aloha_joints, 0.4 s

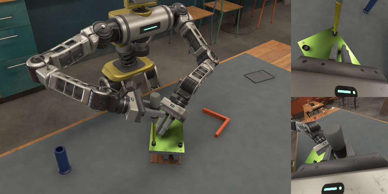R joints 57 78 -61 100 -33 45 -73, 484 -251 233, 42 84 -34, 90 -45 0, 33. L joints 59 -1 -70 74 -109 53 -22, 449 -214 91, 7 -74 -67, -100 -9 0, 13. Torso joints 357. Base. Camera 998 -710 785, -64 50 -59, 61 79 1
[1.025, -0.022, -1.230, 1.288, -1.909, 0.922, -0.388, 0.12, 0.995, 1.368, -1.065, 1.754, -0.574, 0.792, -1.272, 0.30, 0.357, 0.000, 0.000, 0.000]

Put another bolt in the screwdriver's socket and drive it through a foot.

[1.025, -0.022, -1.230, 1.289, -1.909, 0.922, -0.387, 0.21, 0.988, 1.365, -1.067, 1.751, -0.573, 0.790, -1.279, 0.21, 0.357, 0.000, 0.000, 0.000]
